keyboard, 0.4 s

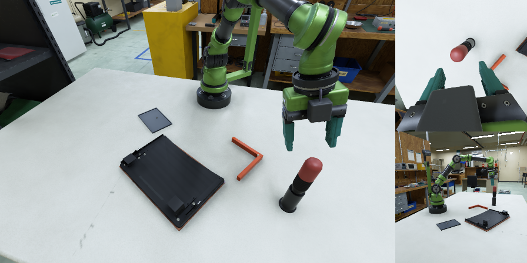R 232 301 281, 23 96 -17, -96 25 11, 70. Camera 542, -2 69 73, 100 2 0

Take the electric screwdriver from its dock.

> d13 f7 s25 k5 q12 j12
